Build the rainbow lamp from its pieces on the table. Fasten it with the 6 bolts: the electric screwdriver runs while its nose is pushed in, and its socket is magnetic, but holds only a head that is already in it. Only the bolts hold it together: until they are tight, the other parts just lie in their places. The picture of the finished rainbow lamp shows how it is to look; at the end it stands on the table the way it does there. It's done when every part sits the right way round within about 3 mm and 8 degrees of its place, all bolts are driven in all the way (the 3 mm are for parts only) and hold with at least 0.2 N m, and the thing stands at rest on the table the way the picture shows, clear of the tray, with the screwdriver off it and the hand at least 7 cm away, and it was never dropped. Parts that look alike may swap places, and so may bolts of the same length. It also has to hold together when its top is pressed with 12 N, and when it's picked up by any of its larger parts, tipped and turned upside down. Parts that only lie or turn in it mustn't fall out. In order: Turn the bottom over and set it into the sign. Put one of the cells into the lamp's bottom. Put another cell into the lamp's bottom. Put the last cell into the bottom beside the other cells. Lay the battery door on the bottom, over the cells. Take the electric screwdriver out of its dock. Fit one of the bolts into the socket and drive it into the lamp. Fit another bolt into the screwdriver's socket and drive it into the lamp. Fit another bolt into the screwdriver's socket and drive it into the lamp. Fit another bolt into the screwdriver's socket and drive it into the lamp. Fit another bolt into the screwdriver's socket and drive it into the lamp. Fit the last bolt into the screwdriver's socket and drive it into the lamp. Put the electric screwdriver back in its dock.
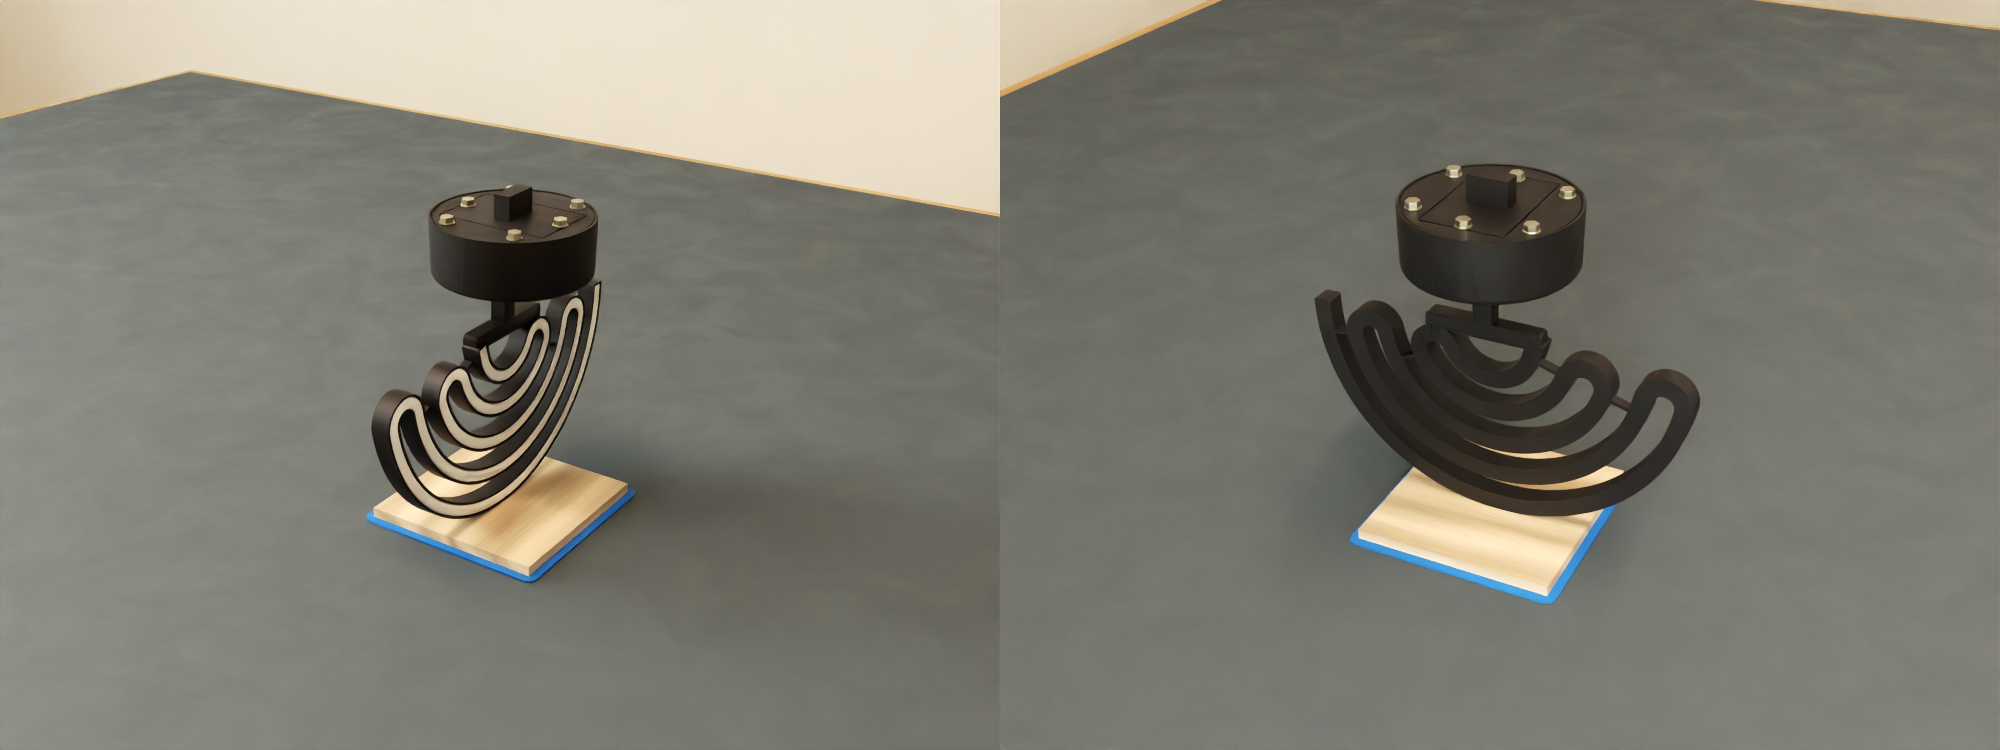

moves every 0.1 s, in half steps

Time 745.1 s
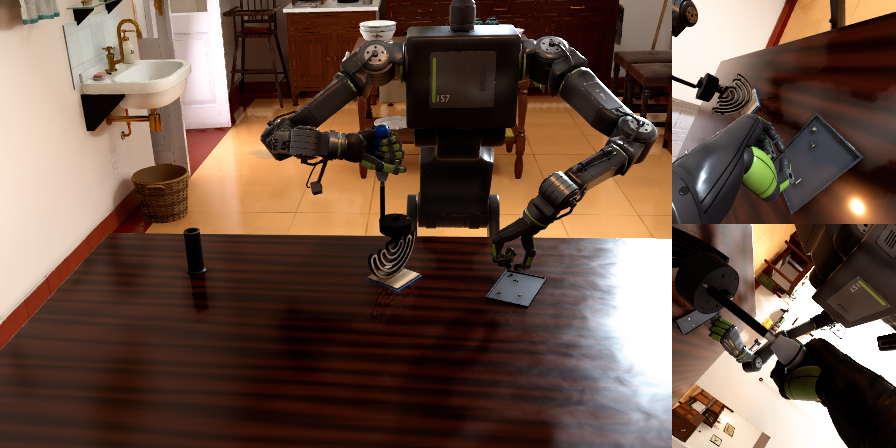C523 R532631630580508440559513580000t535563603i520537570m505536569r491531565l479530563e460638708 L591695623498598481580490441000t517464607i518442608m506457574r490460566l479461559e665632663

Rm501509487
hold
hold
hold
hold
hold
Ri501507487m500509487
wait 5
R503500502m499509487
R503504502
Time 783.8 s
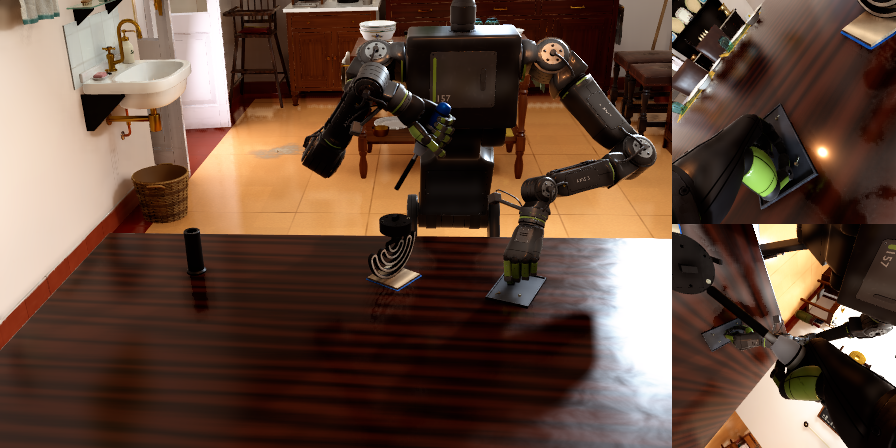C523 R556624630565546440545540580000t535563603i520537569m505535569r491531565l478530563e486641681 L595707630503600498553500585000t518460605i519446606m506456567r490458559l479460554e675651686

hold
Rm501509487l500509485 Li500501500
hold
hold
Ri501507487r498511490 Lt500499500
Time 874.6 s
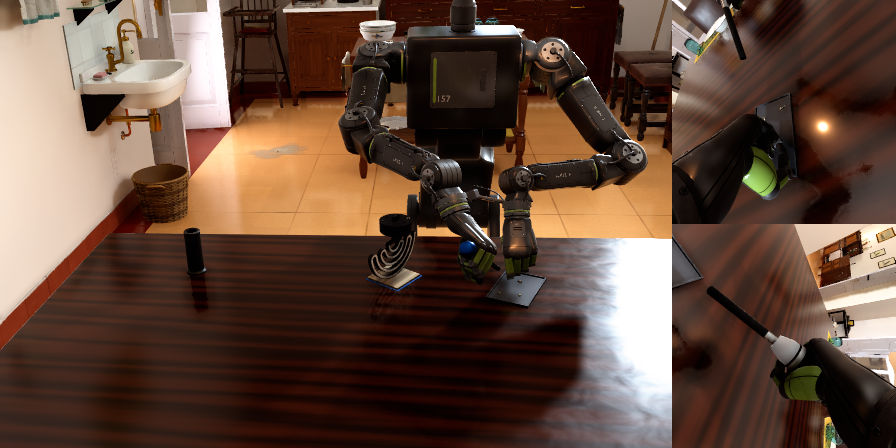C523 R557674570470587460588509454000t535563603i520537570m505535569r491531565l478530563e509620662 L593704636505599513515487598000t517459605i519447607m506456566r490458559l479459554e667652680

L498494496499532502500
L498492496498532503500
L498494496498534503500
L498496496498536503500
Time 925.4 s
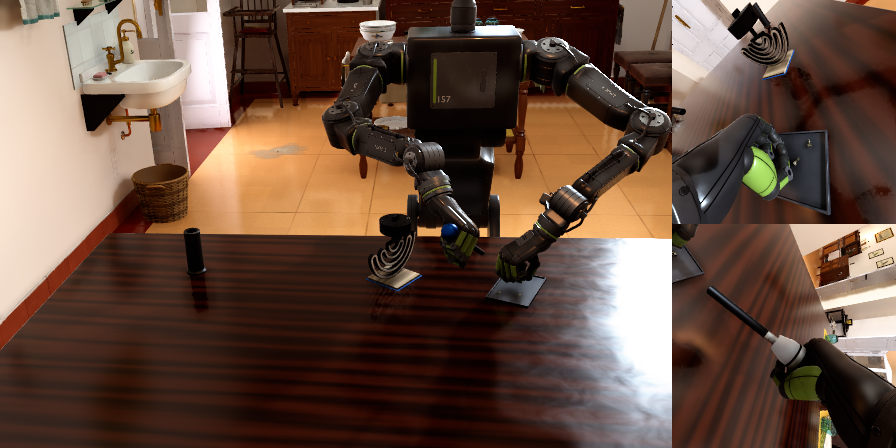C523 R548665572470587460588509454000t535563603i520537570m505535569r491531565l478530563e500617664 L594704625501600498600499500000t517460605i519448607m507456566r490458559l478459554e674628666

L499498494499536502500
L501500496499534502500
L499500494498528503500
Rm501509487 L500502497499520502500
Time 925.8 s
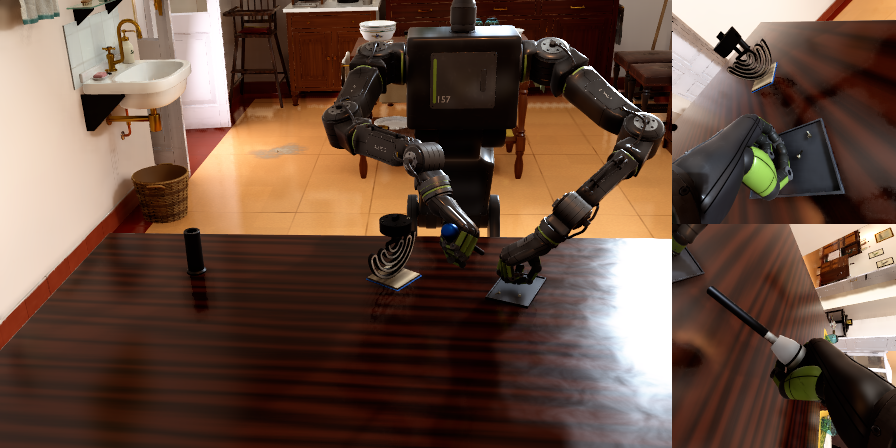C523 R548665572470587460588509454000t535563603i520537570m505535569r491531565l478530563e500617664 L594705623498600497597501477000t517460605i519448607m507456566r490458559l478459554e669631664

Rr499511490 L499504502
L499506502
L499506502t501500500i500499500m500500502r500500502l500500502
Lt500503501i499495500m500502504r500501505l501501504
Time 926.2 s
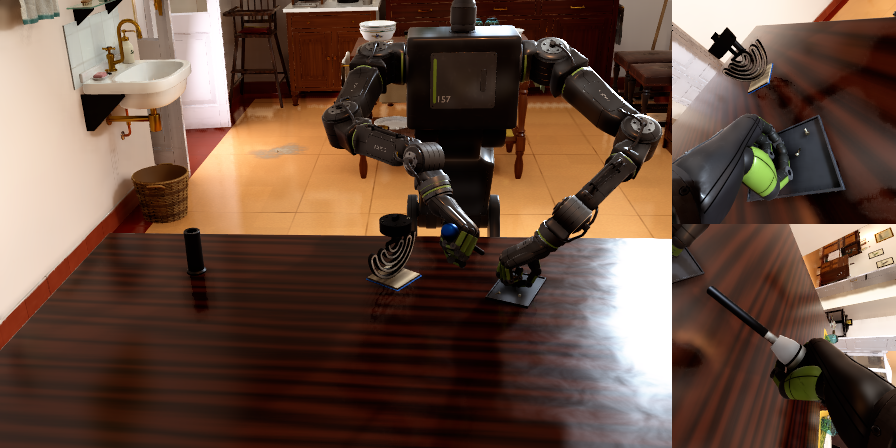C523 R548665572470587460588509454000t535563603i520537570m506535569r491531565l478530563e500617664 L594706623499600497597501475000t518460605i519447607m507457567r490459560l478459555e668632664

Rm500509487 L499500502t500505501i499494500m500500507r500500504l500500503
L499498502r500499503l500500502
L500492503r500500502l500500502
L500484500m499499502
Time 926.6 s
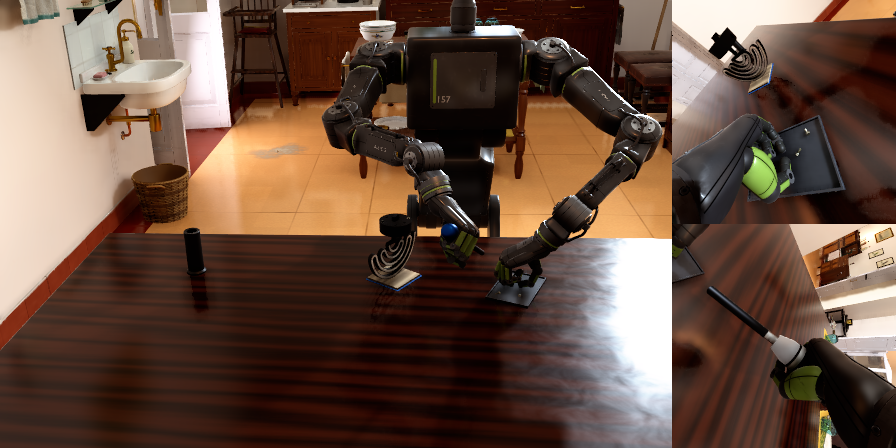C523 R548665572470587460588509454000t535563603i520537570m506535569r491531565l478530563e500617664 L594706623499600497597501475001t517465606i518442608m507457573r490459565l478460558e668632664

L497476493
L495470489r500501501l500501501
Rm499509487 L495470489
Rr499511491 L496476492
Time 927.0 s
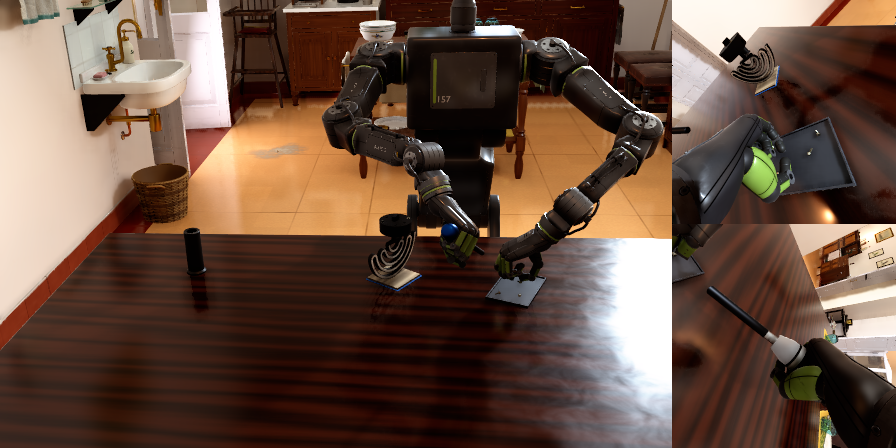C523 R548665572470587460588509454000t535563603i520537570m505535569r491531565l478530563e500617664 L593700621499600497597501475001t517465606i518441608m506456574r490460566l478461559e668629663

hold
hold
hold
Rr498511491
hold
hold
hold
Rm500509487
hold
Rr499511491
hold
hold
hold
hold
hold
hold
Ri500507486m501509487
hold
hold
hold
hold
Ri501507485
hold
Rm500509487
hold
hold
hold
hold
Ri502507486
Rm499509487
hold
hold
hold
hold
hold
Ri501507486
hold
Rm500509487
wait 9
Rm501509487
hold
hold
hold
hold
hold
hold
Rm500509487
hold
hold
hold
Rm499509486r499511490
hold
hold
hold
hold
Rr499511491
hold
hold
hold
Rm500509487
hold
hold
hold
hold
hold
hold
hold
Rr498511491
hold
hold
Rm501509487
hold
hold
Rl501510485
Rr499511491
hold
Rm500509487
hold
Rl500509485
Ri500507486
hold
Rm499509487
Ri501507486
hold
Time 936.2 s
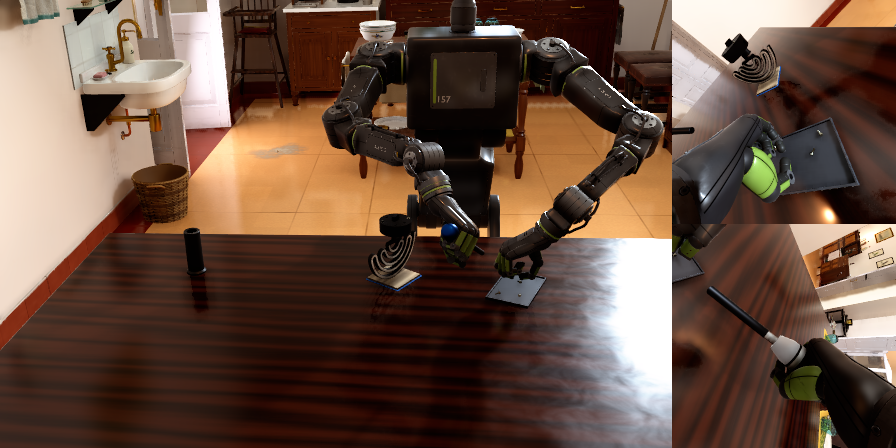C523 R548665572470587460588509454000t535563603i520537569m505535569r491531565l478530563e500617664 L593699620499600497597501475001t517465606i518441608m506456574r490460566l478461559e668629662

hold
hold
hold
hold
hold
Rm500509487
hold
hold
hold
hold
Ri502507486l500509485
hold
hold
hold
hold
Ri501507486m501509487
hold
hold
hold
hold
Rm500509487
hold
hold
hold
hold
hold
Rm499509487
hold
hold
hold
hold
hold
hold
hold
hold
Rm500509487
hold
hold
hold
hold
hold
hold
Rr499511490
hold
hold
Rm501509487
hold
hold
hold
hold
hold
Rm500509487
Rr498511491
hold
hold
hold
Rm499509487r499511491
hold
hold
hold
hold
hold
hold
hold
hold
Rm500509487
hold
hold
hold
hold
Ri500507486
hold
hold
hold
Rm501509487
Ri501507486
hold
hold
hold
hold
Rm500509487
hold
Ri502507486
hold
hold
hold
hold
Rm499509487
hold
hold
hold
hold
Ri501507487
hold
hold
Rm500509487
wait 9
Ri501507486
Rm501509487
hold
hold
hold
hold
R506504499 L499496504500492500500
R513516492500498500500m500509487 L500494507501482498500t500499500
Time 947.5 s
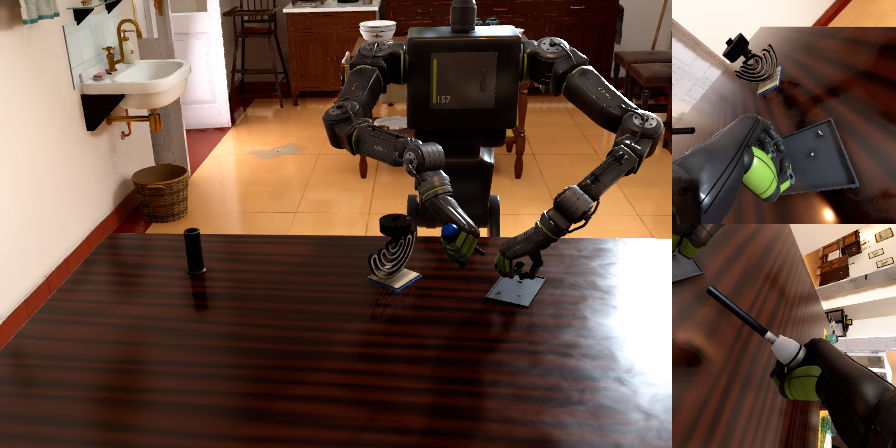C523 R549666571470587460588509454000t535563603i520537570m506535569r491531565l478530563e501618663 L593699621499600497597501478001t517465606i518441608m506456574r490460566l478461559e668629663

R518522488 L502496511500472497500e520486507
R521520488500498497500 L502494514500466497500
R520518489500498497500 L503494517502462497500
R516518491500498500500 L503494517502458497500
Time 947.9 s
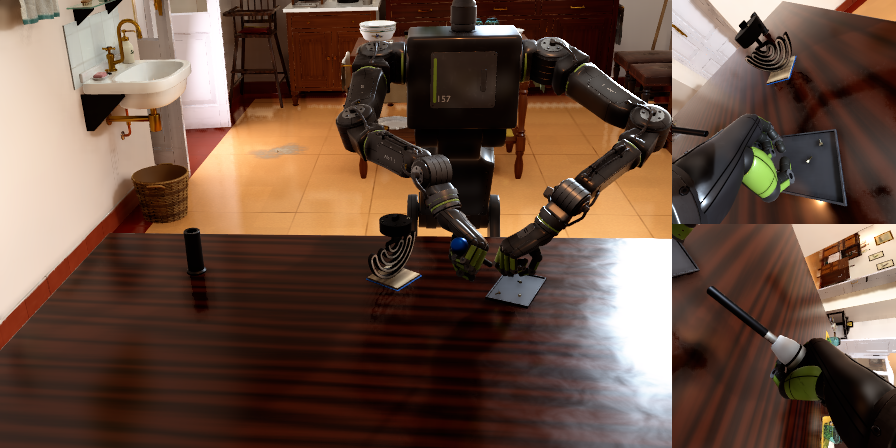C523 R553672568471587460589509456000t535563603i520537570m506535569r491531565l478530563e509619662 L594699623502600498600498502000t518464606i518441608m506456574r490460566l478461559e674626665

R512514494500498500500 L501492516502458497500
R508508496m499509487 L500492514502458497500
L500494514502460497500
L501494516502460497500
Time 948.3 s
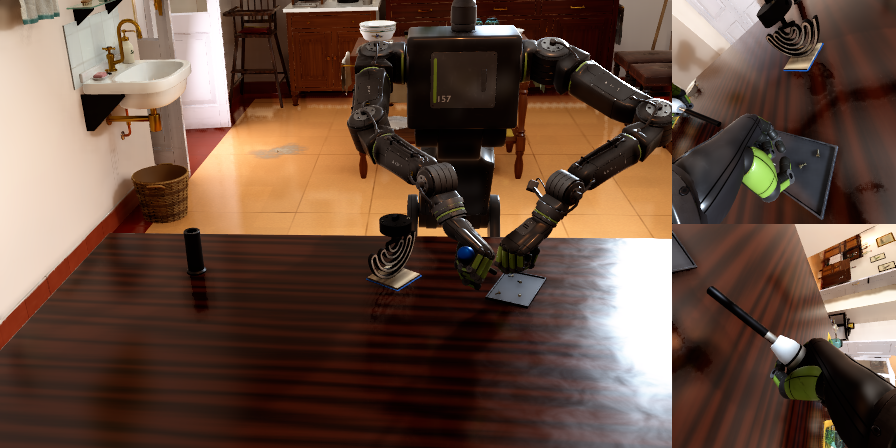C523 R555675566471587460589509456000t535563603i520537570m505535569r491531565l478530563e514620661 L595698626504600501594496533000t518464606i518441608m506456574r490460566l478461559e678623667

L502496518502458497500
L502494518502456497500
R499496504 L503494517502454497500
L502494518503452495500
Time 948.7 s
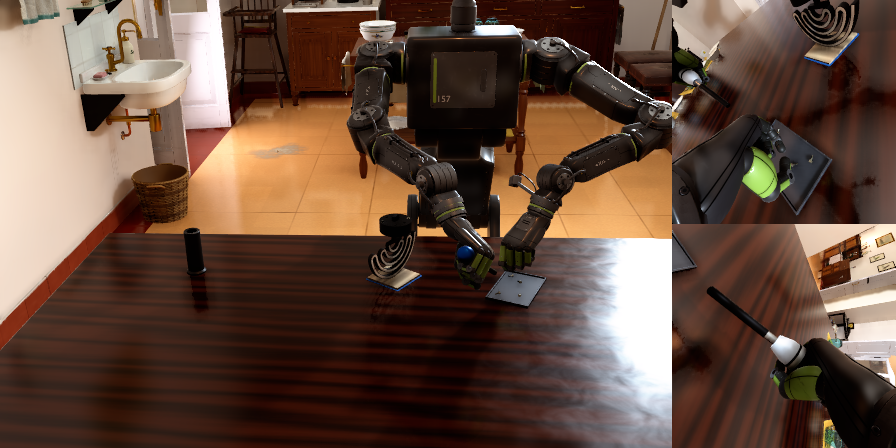C523 R555675566471587460589509456000t535563603i520537570m505535569r491531565l478530563e514620662 L595697629506600504578493562000t518464606i518441608m506456574r490460566l478461559e680626670

L500494517503450495500
L500492517501450496500e488518499
Rm500509487 L500494517501450496500
L499496519503452495500
